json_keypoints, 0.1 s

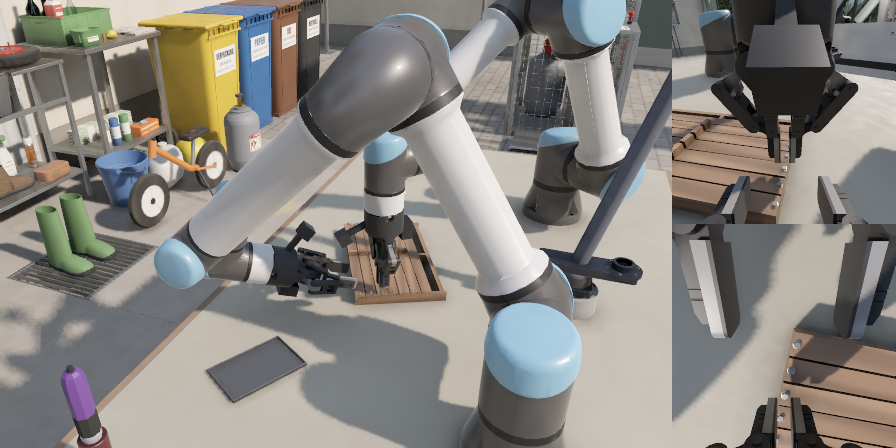R 355 129 831, -1 -1 -100, 60 -80 0, 10. L 423 179 845, -76 -57 -31, -60 80 0, 50. Camera 72 1046 1454, 34 -82 -47, -93 -38 -2
{"right": {"points": [355.7, 129.3, 950.7, 345.6, 140.5, 830.7, 363.6, 116.8, 830.7]}, "left": {"points": [514.7, 247.3, 883.1, 402.6, 207.0, 845.4, 444.3, 151.1, 845.6]}}

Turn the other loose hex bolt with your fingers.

{"right": {"points": [356.5, 129.0, 941.7, 346.5, 140.4, 821.7, 364.6, 116.6, 821.7]}, "left": {"points": [514.9, 247.3, 883.1, 402.8, 207.0, 845.4, 444.5, 151.1, 845.6]}}
